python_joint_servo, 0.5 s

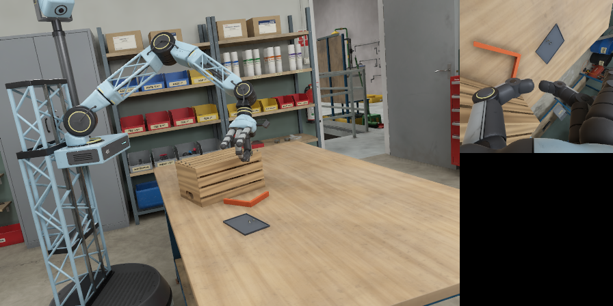R joints -20 55 -43 88 1 49 95, 770 -240 939, -13 -53 -84, -23 -81 55, 7, tips 0 -16 158, 30 125 157, 0 14 160, -30 122 159. Torso joints 505. Base. Camera 860 -1593 1250, -10 97 -20, 99 7 -13
arm.servo_j([-0.351, 0.955, -0.754, 1.530, 0.020, 0.863, 1.664])
arm.gripper.move(0.007)
arm.move_thumb(0.000, -0.016, 0.158)
arm.move_index(0.030, 0.125, 0.157)
arm.move_middle(0.000, 0.014, 0.160)
arm.move_ring(-0.030, 0.122, 0.159)
torso.move(0.505)
base.move(0.000, 0.000, 0.000)

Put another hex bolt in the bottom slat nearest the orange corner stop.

arm.servo_j([-0.049, 1.010, -0.656, 1.422, 0.320, 0.828, 1.800])
arm.move_thumb(0.000, -0.017, 0.158)
arm.move_ring(-0.030, 0.125, 0.157)
